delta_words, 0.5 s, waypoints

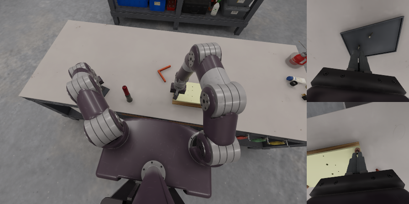R 161 810 403, 0 100 -1, -99 0 16, 5. L -442 909 524, -10 99 13, -78 0 -62, 8. Base. Camera 940, 0 92 40, 100 0 0

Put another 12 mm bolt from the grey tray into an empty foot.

R right 0 tipaway 0 close 4 L down 14 tipaway 0 open 1 B500500500
